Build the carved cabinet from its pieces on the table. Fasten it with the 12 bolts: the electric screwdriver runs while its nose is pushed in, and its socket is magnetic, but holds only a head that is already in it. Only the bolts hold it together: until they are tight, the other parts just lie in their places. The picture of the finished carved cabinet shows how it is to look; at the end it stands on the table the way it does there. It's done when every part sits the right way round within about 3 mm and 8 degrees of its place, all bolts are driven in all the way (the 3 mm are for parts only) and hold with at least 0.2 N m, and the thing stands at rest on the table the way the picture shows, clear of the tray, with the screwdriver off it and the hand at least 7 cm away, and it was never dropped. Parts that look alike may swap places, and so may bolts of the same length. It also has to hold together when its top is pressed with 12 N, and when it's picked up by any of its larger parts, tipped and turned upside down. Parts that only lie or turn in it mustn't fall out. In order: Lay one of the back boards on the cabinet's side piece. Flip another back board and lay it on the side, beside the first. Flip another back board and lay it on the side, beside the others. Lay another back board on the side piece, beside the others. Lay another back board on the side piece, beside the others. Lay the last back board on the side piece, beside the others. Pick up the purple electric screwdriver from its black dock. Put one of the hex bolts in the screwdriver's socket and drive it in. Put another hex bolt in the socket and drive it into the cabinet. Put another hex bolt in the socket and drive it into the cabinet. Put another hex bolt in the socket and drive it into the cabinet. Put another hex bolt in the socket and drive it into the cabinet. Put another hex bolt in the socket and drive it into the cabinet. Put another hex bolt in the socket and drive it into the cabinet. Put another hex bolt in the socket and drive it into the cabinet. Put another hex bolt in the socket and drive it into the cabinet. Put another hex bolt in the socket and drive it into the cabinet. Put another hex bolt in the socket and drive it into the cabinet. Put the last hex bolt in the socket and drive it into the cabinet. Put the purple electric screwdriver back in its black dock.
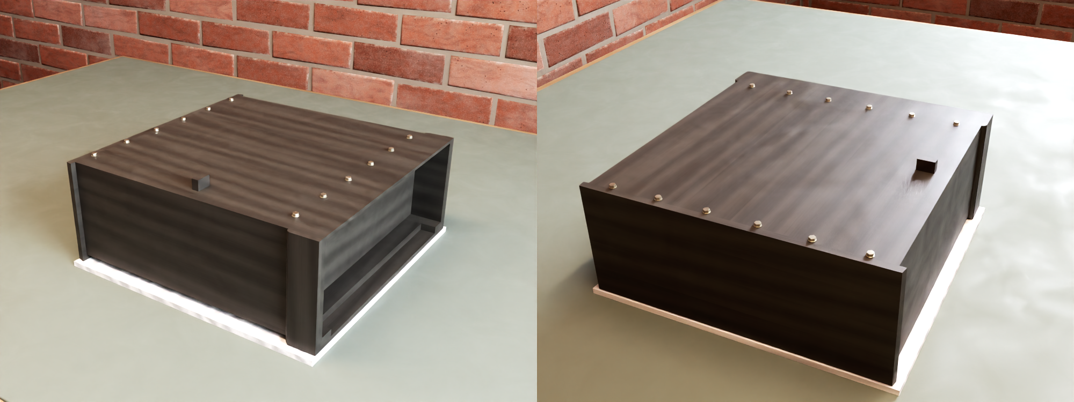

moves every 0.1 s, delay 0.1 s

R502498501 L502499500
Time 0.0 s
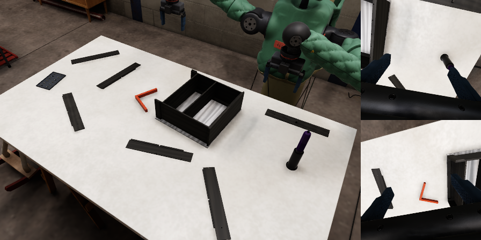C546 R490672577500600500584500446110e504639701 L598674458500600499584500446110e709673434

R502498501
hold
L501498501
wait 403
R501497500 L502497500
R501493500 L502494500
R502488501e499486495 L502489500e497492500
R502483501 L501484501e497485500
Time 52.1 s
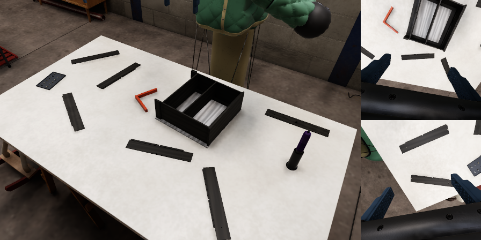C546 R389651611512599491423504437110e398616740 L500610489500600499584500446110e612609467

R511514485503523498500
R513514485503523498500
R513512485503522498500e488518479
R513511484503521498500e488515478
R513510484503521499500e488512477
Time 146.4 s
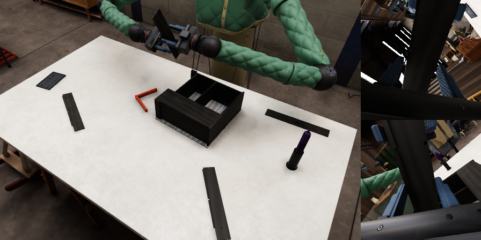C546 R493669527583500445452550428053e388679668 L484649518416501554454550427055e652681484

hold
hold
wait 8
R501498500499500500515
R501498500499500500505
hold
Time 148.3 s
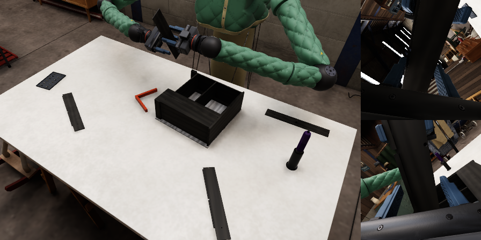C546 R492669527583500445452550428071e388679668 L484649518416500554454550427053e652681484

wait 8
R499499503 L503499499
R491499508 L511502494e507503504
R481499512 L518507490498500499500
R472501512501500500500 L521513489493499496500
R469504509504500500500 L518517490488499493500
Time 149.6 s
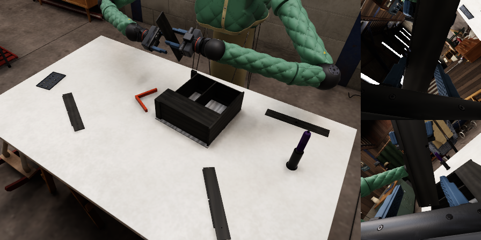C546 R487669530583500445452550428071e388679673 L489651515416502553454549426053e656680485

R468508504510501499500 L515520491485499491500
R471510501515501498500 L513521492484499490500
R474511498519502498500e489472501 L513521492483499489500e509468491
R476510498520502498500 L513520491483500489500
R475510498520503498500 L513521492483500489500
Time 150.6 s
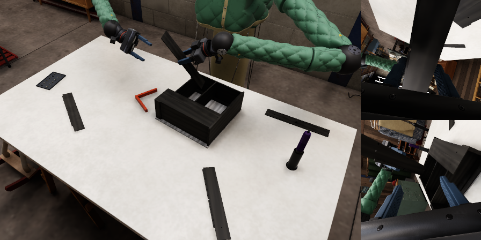C546 R459680528579527445453584473071e381657680 L501674506427558536465515407053e667657481

R477510495519506499500 L511520494484503488500
R477510496519507499500 L511521495485504487500
R477510495519508499500 L510522496485504487500
R477511494519508499500 L509522495485504487500
R478511494518509499500 L509522494486504487500
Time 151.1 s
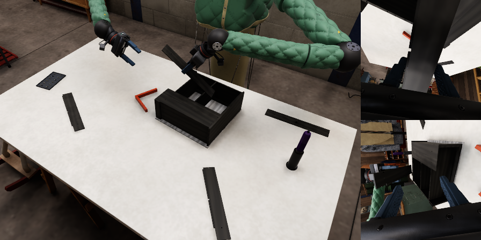C546 R447686525574542448455589508071e379648677 L506686503443580521461497408053e662651478

R478512494518509499500e497486485 L509522493486505486500
R477511494518510500500 L511522494487505486500
R477511494518510500500 L511521495487505486500
R477512494517511500500 L510521494487505485500e475495491
R478512493517511500500 L509521494487506485500
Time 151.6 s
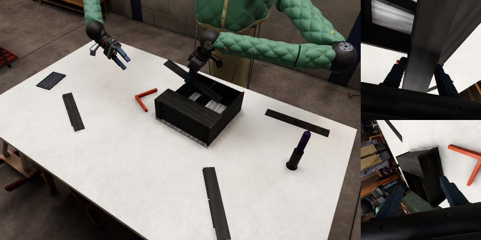C546 R434693522566557452461582543071e378641673 L510698500465594504451486414053e654649474

R478512493517512500500 L509520495488506485500
R478512494516512500500 L510523496489505485500
R478510494515512501500 L509527497492504489500
R478509493516513501500 L509530498495502493500
R479510492516514501500 L507529498498501497500
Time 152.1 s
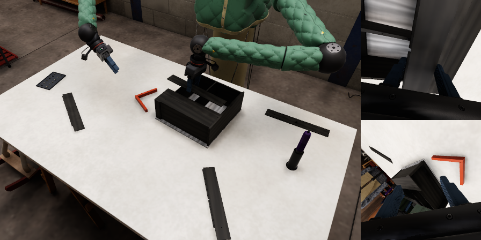C546 R422700518557570457474566571071e377636667 L514711497488599489440484421053e643648471

R477511493515514501500 L504522499
R477512494514514501500 L502511500
R476510494514514502500
R476510494514515502500
R477510494513516502500
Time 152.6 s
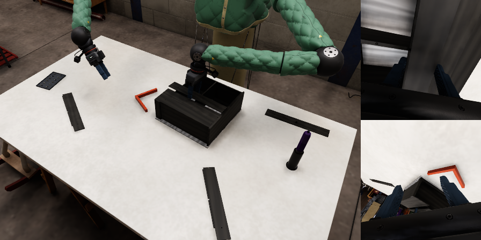C546 R410706515546581464494544590071e377631659 L515718496489599488440484422053e642652472

R478512493513516503500
R478512494513516503500e503492472
R478511494512516503500
R477511495511516503500
R476513496511517504500
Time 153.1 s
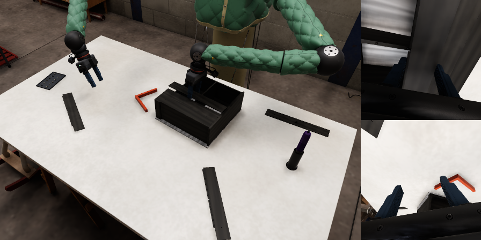C546 R397713511534590471519523595071e377626650 L515718496489599488440484422053e642651472

R477511494510517504500
R477510494510518504500
R479510494510517504500
R479511493509517505500
R479512492508518505500e508497467
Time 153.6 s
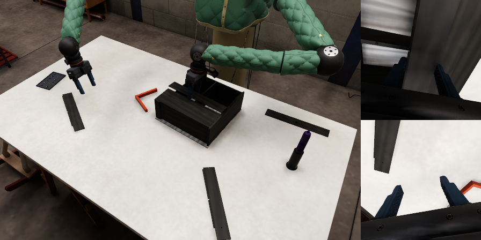C546 R385720508521596480547508588071e379624641 L515718496489599488440484422053e643651472

R478511494508518505500 Le495502497
R478509495508518506500 Le495504497
R479513496508518506500 Le495508496
R479511493507519507500 Le495505496
R478512493506519507500 Le495505496
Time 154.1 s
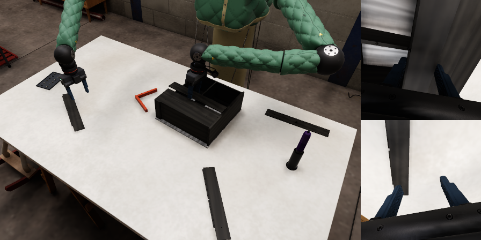C546 R373727505508599489572502569071e382621629 L515718497489599488440484422053e643651472

R479513494505518507500 Le495505496
R480516496505516506500 Le495505496
R481519496504514506500 Le495505496
R485519496502509504500 Le495505496
R489516498 Le495505496
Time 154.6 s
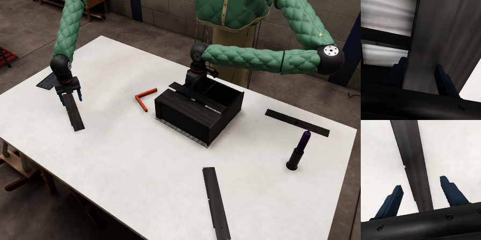C546 R363734502497600497588505548071e385623618 L515718496489599488440484422053e643650472

R495509500500501501500 Le495505496
Le495505496
Le495505496
Le495505496
Le495505496
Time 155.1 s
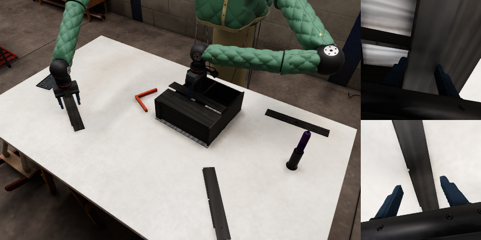C546 R360739501495600498589506545071e387626615 L515718497489599488440484422053e643650472

Re504508490
hold
hold
hold
hold
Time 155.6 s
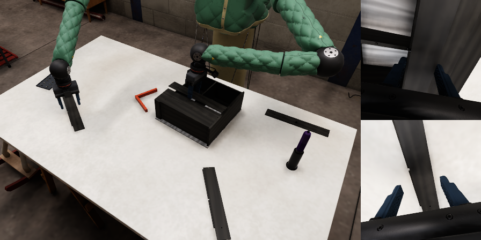C546 R360739501494600498589506545071e387626615 L515718496489599488440484422053e643652472

hold
hold
hold
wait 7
L500499502
L499499504
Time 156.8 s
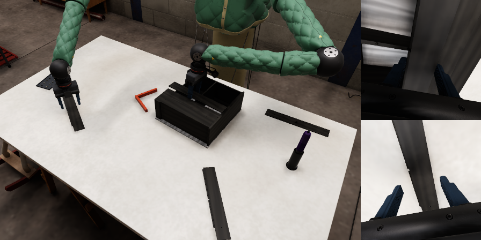C546 R360739501494600498589506545071e387626615 L515718496489599488440484422053e643652472

L499499504501501501500
L500499503502501503500e501500500
L500499501502500503500
L501499501502500503500
hold
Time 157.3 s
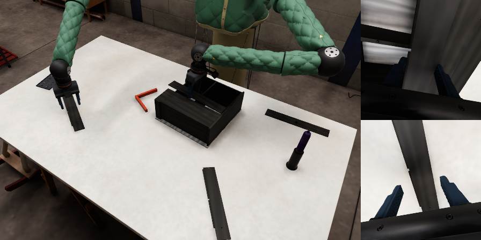C546 R360739501494600498589506545071e387626615 L515719498486599490440484422053e643652472

L501500500
hold
L502500500
L503499500
hold
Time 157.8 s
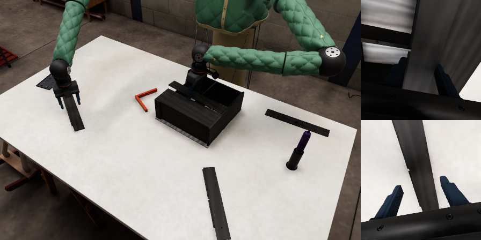C546 R360739501495600498589506545071e387626615 L515719497485599491440484422053e644652472

L502498500
hold
hold
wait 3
L502500501
L502501501499500499500
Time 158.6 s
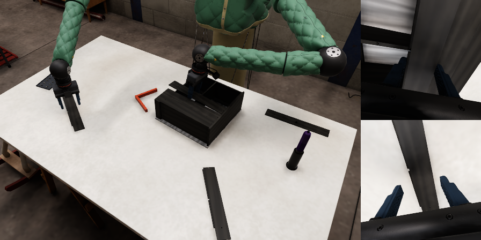C546 R360739501494600498589506545071e387626615 L515719497485598491440484422053e645652472

L502502501
L501502500499499498500
L501503500499499498500
L501503501498499498500
hold
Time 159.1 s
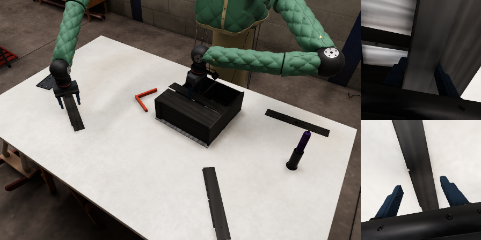C546 R360739501494600498589506545071e387626615 L515721497488599489440484422053e644653472

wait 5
L501499500
L501500500
hold
hold
hold
hold
L501499501501500500507
hold
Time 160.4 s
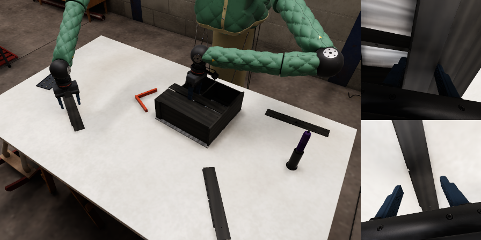C546 R360739501494600498589506545071e387626615 L515721497488599488440484422053e643653472

L501498501
hold
L501498501500500500515
L501498501499500500504
L500498501499500500497
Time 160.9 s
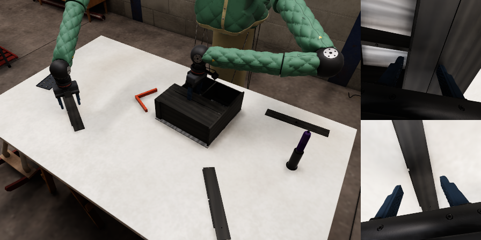C546 R360739501494600498589506545071e387626615 L515721497488599489440484422069e643653472

hold
hold
L501499501500500500497
hold
hold
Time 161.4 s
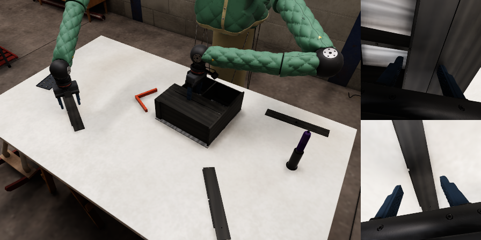C546 R360739501494600498589506545071e387626615 L515721497489599488440484422066e642653472

L501498500500500501497
hold
hold
L501499501
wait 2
L501499501500500500503
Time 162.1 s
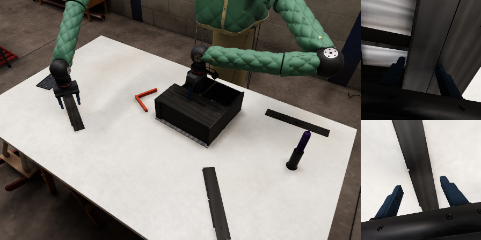C546 R360739501494600498589506545071e387626615 L515721497488599488440483422059e643653472

L501499501500500500503
L501499500500500500503
L500499500500500500496
L499499499
hold
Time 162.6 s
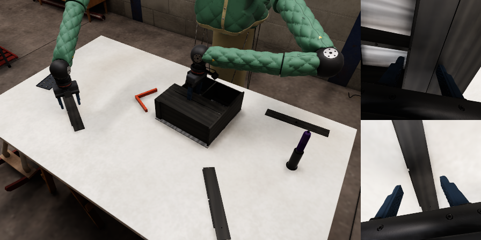C546 R360739501494600498589506545071e387626615 L515721497488599489440484422062e643653472

L500499499
L500499499
hold
L501498501
L502498502
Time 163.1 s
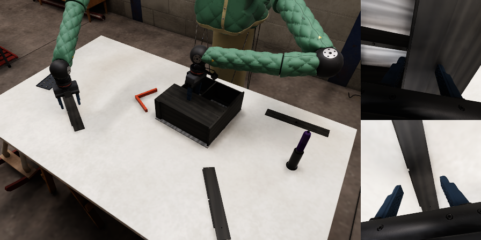C546 R360739501494600498589506545071e387626615 L515721497488599489440484422058e642653472

L503498503
L504498504
L503498504500500500506
L502495503
L501492502
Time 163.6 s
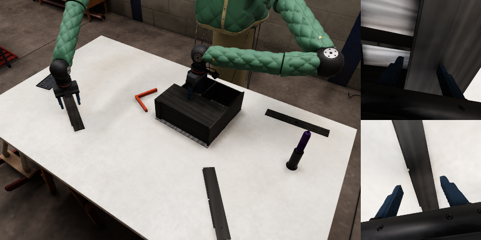C546 R360739501494600498589506545071e387626615 L516720498488599489440484422064e643653472

L501493501
hold
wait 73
L500498500
L501492498
L502484495500499500500
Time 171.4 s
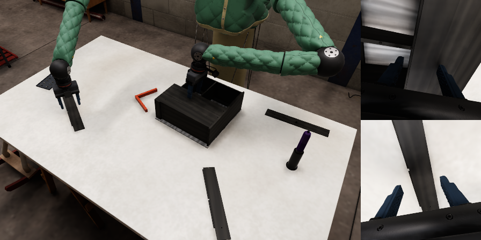C546 R360739501494600498589506545071e387626615 L516719498488599489440484422064e643652472

L504480488501495501500
L505481479502489501500
L506484471503484501500
L505487467503482501504e506494501
L505491465502480502500
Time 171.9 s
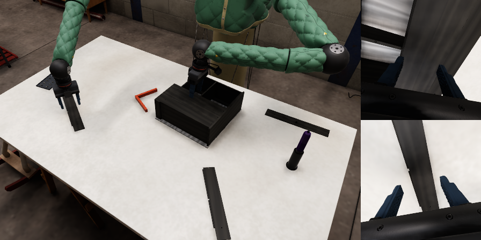C546 R360739501494600498589506545071e387626615 L517711490489599490451485414064e647649472

L506495465502480502500
L507499465503481502500
L506500462503481501500
L507502464502481501500
L508502465502481501500
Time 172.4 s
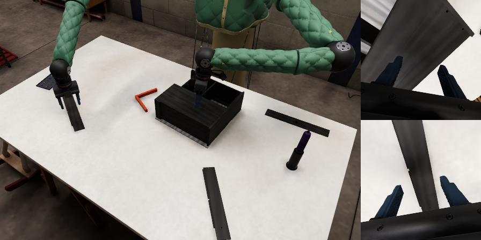C546 R360739501494600498589506545071e387626615 L520709471489599491484489402068e651647473

L508502465502481502500e499502500
L506502466502481502500
L505503466502481501500
L504504466503481501504
L504505464503480501500
